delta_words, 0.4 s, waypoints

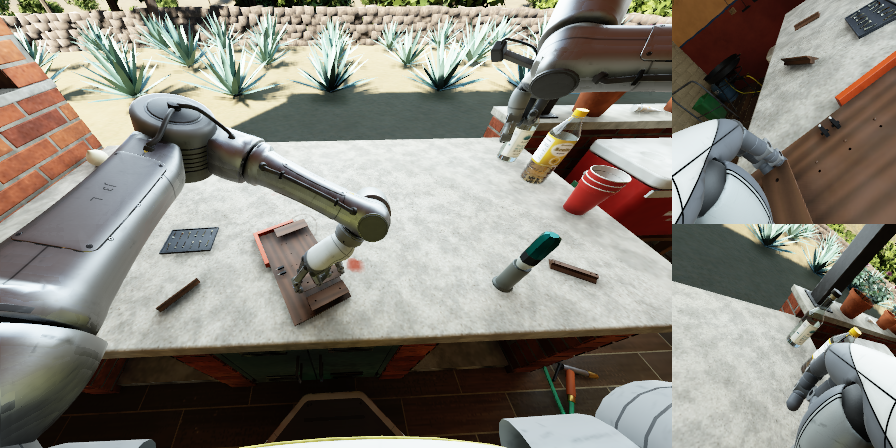R 387 230 503, 0 100 0, 61 0 79, 30, tips 14 19 123, 16 83 123, 7 47 80, -11 44 71. L -40 508 302, -3 100 -1, 89 3 46, 98, tips 9 5 134, 26 -110 136, 7 -109 136, -10 -44 63. Base. Camera 547, 0 72 69, 100 0 0

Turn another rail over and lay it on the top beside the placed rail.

R right 0 close 1t500500500m500500500r500500500 L up 9 tipaway 0 close 15t500487502i500507502m500505500r499497497 B500500500
